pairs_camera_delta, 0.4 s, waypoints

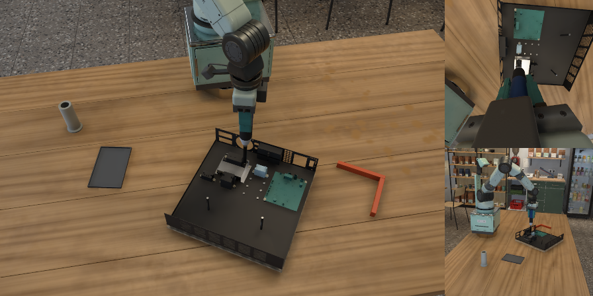R 59 -66 935, 5 64 76, -15 76 -63, 32. Camera 892, -2 -64 -76

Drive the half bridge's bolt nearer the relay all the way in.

rotation rx=-0.3 ry=+0.2 rz=+0.3 grip=-10
